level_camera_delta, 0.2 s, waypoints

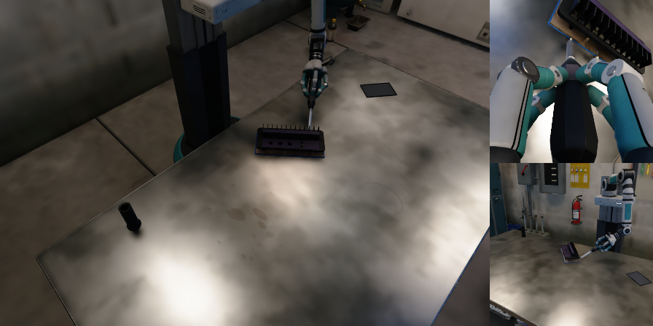R 281 874 1128, -13 53 -84, -92 25 30, 26, tips 0 -20 145, 19 -6 145, 12 18 146, -13 18 146, -21 -6 145. Base. Camera 973, -1 76 65, 100 1 0

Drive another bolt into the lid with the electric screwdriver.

R500502498500500500485t498523485i468507477m469470464r526466464l536519469 B500500500
